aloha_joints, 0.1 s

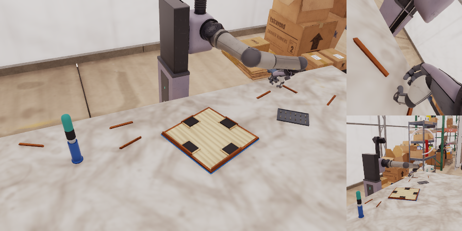R joints 124 89 40 90 -54 -87 -112, 346 -372 23, 0 1 -100, -30 95 1, 10, tips 15 23 91, 14 56 91, 5 36 62, -9 34 56. Torso joints 666. Base. Camera -692 -1482 914, 29 74 -61, 93 -37 0
[2.171, 1.551, 0.705, 1.574, -0.944, -1.523, -1.954, 0.13, 0.015, 0.023, 0.091, 0.014, 0.056, 0.091, 0.005, 0.036, 0.062, -0.009, 0.034, 0.056, 0.666, 0.000, 0.000, 0.000]

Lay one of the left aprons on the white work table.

[2.198, 1.706, 0.749, 1.648, -1.055, -1.599, -1.933, 0.13, 0.014, 0.024, 0.090, 0.014, 0.056, 0.092, 0.005, 0.036, 0.062, -0.009, 0.034, 0.056, 0.666, 0.000, 0.000, 0.000]
